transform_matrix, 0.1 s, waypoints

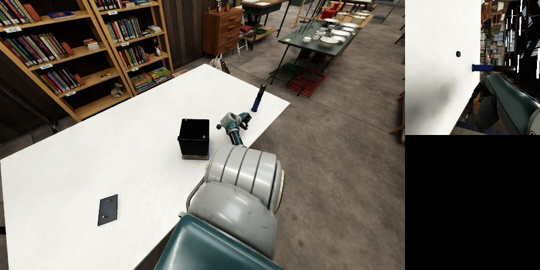R 79 -730 54, -69 -24 -68, 25 -96 8, 6, tips 17 31 107, 18 59 109, 7 44 70, -10 40 63, -21 39 56. Base. Head -64 52. Camera 83 -73 714, 27 -55 -79, -90 -44 0
matrix: 0.678 0.249 -0.691 0.079 0.113 -0.965 -0.237 -0.730 -0.726 0.082 -0.683 0.054; gripper: 0.006; thumb: 0.017 0.031 0.107; index: 0.018 0.059 0.109; middle: 0.007 0.044 0.070; ring: -0.010 0.040 0.063; little: -0.021 0.039 0.056
base: 0.000 0.000 0.000
head: -1.114 0.909

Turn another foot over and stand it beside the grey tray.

matrix: 0.705 0.542 -0.457 0.106 0.390 -0.835 -0.389 -0.682 -0.592 0.096 -0.800 0.117; gripper: 0.004; thumb: 0.018 0.031 0.106; index: 0.018 0.056 0.107; ring: -0.010 0.041 0.063; little: -0.021 0.039 0.057
head: -1.106 0.909
